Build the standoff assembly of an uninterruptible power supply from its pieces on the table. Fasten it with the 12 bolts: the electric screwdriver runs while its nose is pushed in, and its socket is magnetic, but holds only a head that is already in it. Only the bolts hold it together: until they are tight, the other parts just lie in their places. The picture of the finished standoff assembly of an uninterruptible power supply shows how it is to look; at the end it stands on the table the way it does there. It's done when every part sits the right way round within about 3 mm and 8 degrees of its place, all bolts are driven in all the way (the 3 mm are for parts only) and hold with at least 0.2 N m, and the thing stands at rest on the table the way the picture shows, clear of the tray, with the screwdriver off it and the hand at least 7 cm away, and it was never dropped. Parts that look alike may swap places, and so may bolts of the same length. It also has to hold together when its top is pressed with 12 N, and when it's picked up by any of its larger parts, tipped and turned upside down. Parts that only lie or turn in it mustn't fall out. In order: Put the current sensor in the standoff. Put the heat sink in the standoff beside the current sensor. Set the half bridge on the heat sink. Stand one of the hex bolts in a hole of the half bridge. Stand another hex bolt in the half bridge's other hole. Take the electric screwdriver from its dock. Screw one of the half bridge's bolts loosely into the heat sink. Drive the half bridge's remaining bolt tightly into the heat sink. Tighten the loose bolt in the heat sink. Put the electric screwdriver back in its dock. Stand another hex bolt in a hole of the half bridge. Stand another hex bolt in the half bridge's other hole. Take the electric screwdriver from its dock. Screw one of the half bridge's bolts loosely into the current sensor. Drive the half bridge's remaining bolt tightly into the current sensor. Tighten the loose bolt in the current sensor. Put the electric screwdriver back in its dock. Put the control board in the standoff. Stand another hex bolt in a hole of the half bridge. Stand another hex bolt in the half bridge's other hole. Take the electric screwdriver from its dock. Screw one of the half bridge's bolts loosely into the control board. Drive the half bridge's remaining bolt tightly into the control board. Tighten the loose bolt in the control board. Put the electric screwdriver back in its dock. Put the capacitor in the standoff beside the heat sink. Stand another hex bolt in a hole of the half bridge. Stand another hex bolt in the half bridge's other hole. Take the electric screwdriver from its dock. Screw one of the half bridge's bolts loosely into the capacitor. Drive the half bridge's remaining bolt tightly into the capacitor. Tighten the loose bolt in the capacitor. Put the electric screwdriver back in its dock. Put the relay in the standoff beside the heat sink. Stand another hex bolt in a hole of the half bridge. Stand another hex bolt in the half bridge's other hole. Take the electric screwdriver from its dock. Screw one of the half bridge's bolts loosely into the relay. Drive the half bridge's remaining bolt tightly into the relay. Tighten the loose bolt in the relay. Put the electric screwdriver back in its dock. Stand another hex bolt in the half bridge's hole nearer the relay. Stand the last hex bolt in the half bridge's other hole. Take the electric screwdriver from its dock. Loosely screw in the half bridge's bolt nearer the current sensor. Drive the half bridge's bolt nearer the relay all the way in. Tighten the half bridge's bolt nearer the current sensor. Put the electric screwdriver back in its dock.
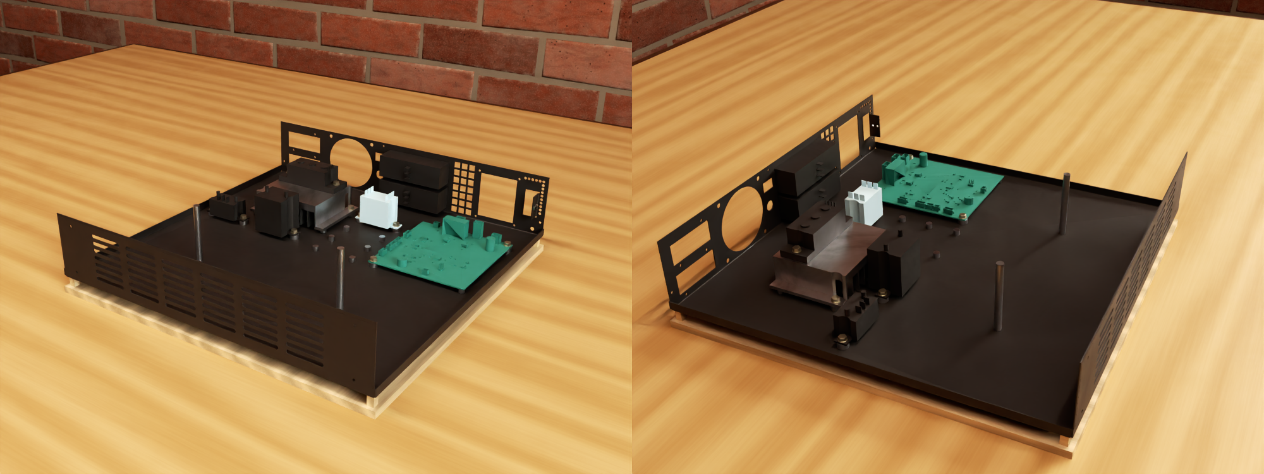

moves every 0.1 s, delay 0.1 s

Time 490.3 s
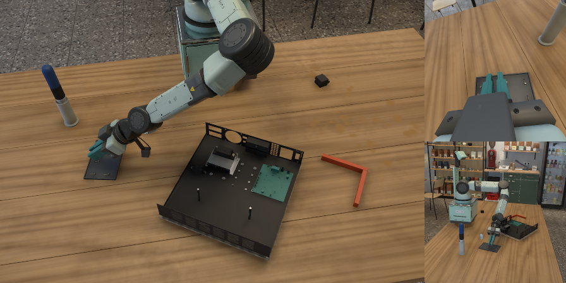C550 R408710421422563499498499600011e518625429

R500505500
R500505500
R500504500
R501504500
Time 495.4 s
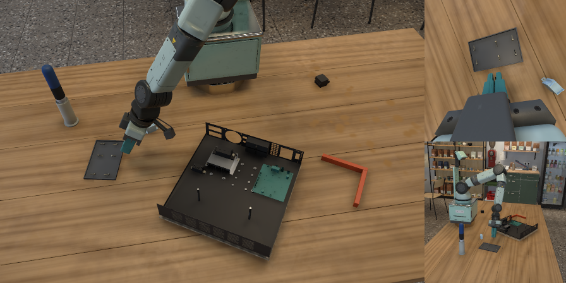C550 R436708423457590493509512599006e503587435

R555495502495506474500
R556494502496506473500
R556493502496506472500
R554493502497506473500
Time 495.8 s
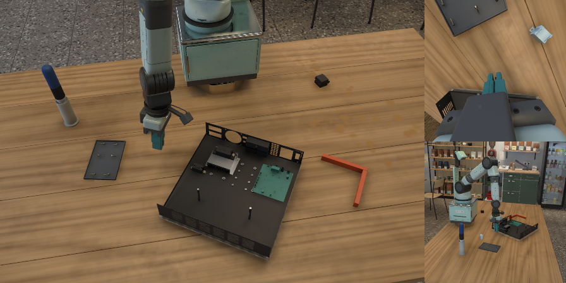C550 R460705424494599488524513596006e475569448

R554492502498507473500
R555491502498506473500e429523531
R550493501498505475500
R543497500499505478500
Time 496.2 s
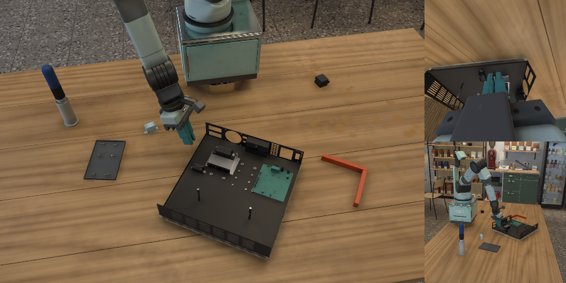C550 R484702425530594484536505593006e447572461

R530504499500503486500
R517510498500501493500
R508509499
R503504500
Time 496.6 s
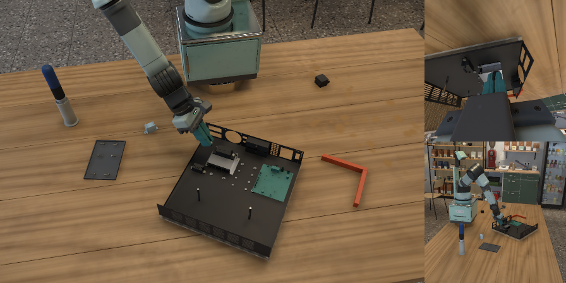C550 R495704424545588482539499592006e435583463

hold
hold
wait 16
R501501499
R503502499
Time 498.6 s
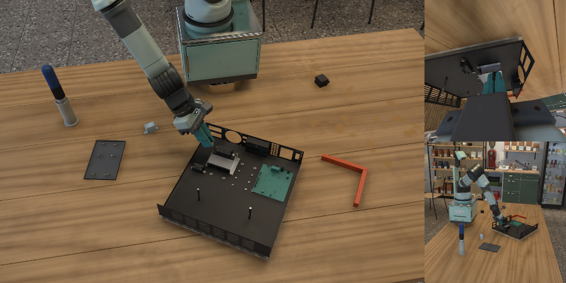C550 R495705424545587482539499592006e435584462

R504502498
R504503498
R503503498
R503503498
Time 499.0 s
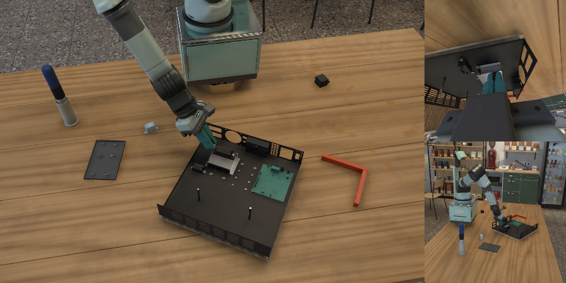C550 R497706424545587482539498592006e436584460

R502503499
R501502499
R501501500
R501501500
